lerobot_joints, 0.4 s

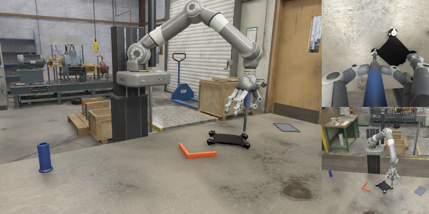R joints -50 50 -28 86 9 60 97, 593 323 155, 0 -2 -100, -14 -99 2, 23, tips 0 -26 157, 30 94 176, 0 20 160, -30 94 176. Torso joints 799. Base. Camera 1335 -644 426, -83 52 -22, 53 85 0
{"j1.pos": -50.2, "j2.pos": 49.5, "j3.pos": -27.6, "j4.pos": 85.8, "j5.pos": 9.3, "j6.pos": 60.3, "j7.pos": 96.8, "grip.pos": 15, "thumb_x.pos": 0.0, "thumb_y.pos": -25.7, "thumb_z.pos": 157.3, "index_x.pos": 30.3, "index_y.pos": 94.1, "index_z.pos": 176.0, "middle_x.pos": 0.0, "middle_y.pos": 20.2, "middle_z.pos": 159.8, "ring_x.pos": -30.3, "ring_y.pos": 94.3, "ring_z.pos": 176.3, "t1.pos": 799.5, "forward.pos": 0.0, "left.pos": 0.0, "turn_left.pos": 0.0}

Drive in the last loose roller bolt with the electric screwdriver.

{"j1.pos": -50.2, "j2.pos": 49.4, "j3.pos": -27.6, "j4.pos": 85.8, "j5.pos": 9.3, "j6.pos": 60.3, "j7.pos": 96.8, "grip.pos": 5, "thumb_x.pos": 0.0, "thumb_y.pos": -9.7, "thumb_z.pos": 148.4, "index_x.pos": 30.3, "index_y.pos": 94.1, "index_z.pos": 176.0, "middle_x.pos": 0.0, "middle_y.pos": -4.0, "middle_z.pos": 146.7, "ring_x.pos": -30.3, "ring_y.pos": 94.2, "ring_z.pos": 176.3, "t1.pos": 799.5, "forward.pos": 0.2, "left.pos": 0.0, "turn_left.pos": 0.0}
